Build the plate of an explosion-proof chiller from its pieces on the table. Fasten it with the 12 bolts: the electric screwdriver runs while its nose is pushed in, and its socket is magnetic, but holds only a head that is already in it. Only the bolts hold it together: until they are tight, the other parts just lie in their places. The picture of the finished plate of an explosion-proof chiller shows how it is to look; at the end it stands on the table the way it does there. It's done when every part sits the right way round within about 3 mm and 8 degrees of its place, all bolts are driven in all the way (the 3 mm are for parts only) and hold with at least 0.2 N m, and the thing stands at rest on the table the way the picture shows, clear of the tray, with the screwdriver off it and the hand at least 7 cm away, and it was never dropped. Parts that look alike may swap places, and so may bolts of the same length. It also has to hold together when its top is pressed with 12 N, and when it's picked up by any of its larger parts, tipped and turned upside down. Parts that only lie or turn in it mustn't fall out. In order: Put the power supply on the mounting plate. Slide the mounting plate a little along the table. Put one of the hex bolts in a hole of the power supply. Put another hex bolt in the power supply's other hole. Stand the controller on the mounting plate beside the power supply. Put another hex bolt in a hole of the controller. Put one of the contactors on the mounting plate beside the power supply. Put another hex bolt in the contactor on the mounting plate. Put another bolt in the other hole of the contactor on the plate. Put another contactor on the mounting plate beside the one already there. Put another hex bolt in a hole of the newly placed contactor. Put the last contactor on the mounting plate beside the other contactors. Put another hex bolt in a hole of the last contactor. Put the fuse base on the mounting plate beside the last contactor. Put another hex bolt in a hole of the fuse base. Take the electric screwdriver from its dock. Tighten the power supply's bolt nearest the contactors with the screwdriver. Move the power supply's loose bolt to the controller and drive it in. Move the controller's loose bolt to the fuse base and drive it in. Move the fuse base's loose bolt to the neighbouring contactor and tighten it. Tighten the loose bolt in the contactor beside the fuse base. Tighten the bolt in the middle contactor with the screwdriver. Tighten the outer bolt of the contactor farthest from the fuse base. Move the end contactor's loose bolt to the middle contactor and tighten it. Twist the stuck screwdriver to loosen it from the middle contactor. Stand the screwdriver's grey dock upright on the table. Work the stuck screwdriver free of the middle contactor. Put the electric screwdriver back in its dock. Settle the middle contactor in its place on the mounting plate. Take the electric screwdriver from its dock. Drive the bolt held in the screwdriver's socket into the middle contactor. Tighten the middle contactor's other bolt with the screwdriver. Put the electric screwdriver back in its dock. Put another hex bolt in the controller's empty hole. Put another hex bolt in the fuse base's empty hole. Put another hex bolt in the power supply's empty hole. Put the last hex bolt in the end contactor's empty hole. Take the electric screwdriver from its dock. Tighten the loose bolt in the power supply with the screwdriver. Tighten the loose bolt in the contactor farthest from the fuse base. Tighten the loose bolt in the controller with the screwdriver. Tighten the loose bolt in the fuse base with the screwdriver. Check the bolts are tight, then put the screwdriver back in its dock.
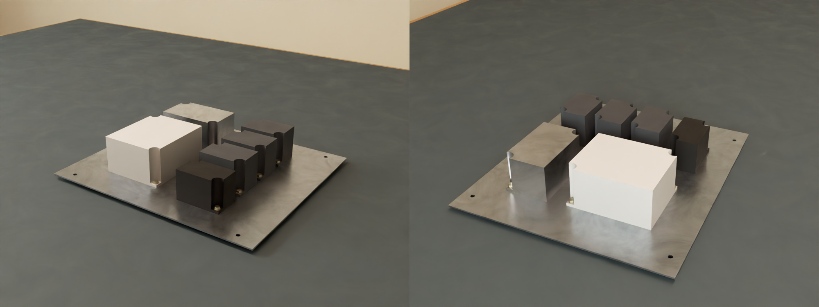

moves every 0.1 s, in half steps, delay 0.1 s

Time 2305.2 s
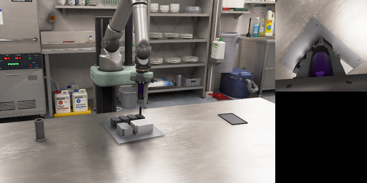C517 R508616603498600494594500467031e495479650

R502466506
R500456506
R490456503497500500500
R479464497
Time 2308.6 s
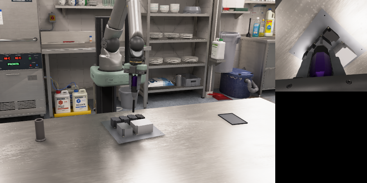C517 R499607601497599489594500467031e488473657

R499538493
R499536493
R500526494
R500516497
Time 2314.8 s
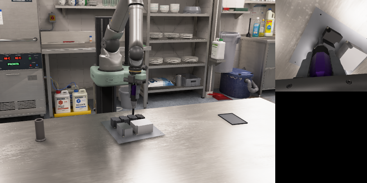C517 R498617599496599490586498449031e493479647

R500500500502510499500
R502500499
R500500500502502499500
R500500500
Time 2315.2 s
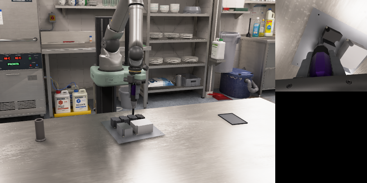C517 R498617599497599491583498444031e493480647

hold
hold
hold
hold
hold
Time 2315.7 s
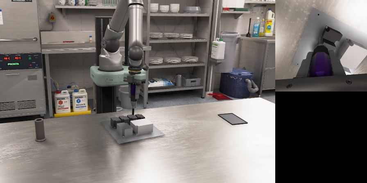C517 R497617599497600491582497443031e493479647

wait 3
R502502499500498500500
R502502499500494500500
R502504499500490500500
R500504500500488500500
R500504500500486500500
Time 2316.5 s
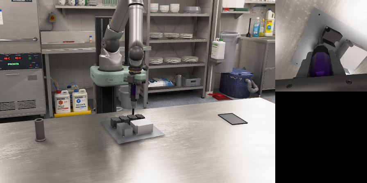C517 R498618599496600491585498447031e493480647

R502506499500486500500
R502506499500488500500
R502504499500490500500
R502504499502494499500
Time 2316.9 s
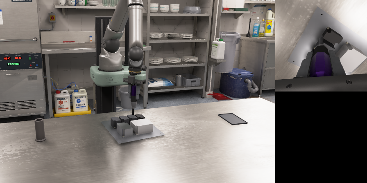C517 R498618599497600491590499456031e493480646

R502506499502496499500
R500508500499494498500
R500506500499494498500
R500506500500494500500
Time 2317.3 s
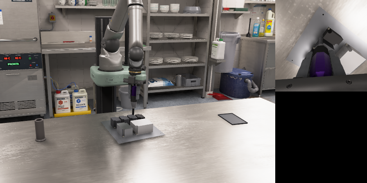C517 R498618599497600491592499460031e492480645

R502508499500494500500
R500508500500494500500
R500508500500494500500
R500508500500494500500
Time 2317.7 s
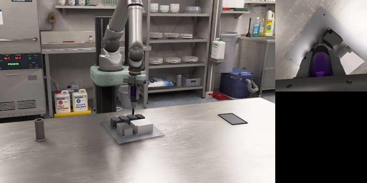C517 R498618599497600491593500464031e492480645

hold
hold
R502510499
hold
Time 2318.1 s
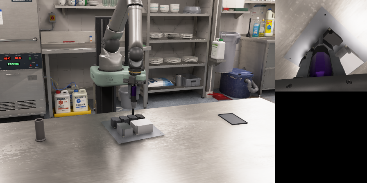C517 R498618599497600491594500466031e492480645

hold
R500510500
hold
hold
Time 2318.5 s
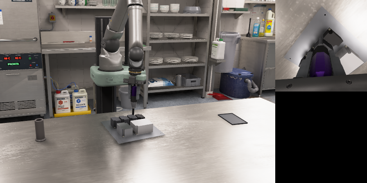C517 R498618599497600491594500466031e492480645

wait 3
R500508500
R500506500
R500502500
R500494500
R498490501
R498492501
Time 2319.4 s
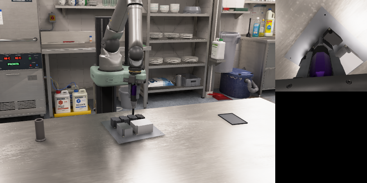C517 R498617599497600491594500466031e491479646

R500490500
hold
hold
hold
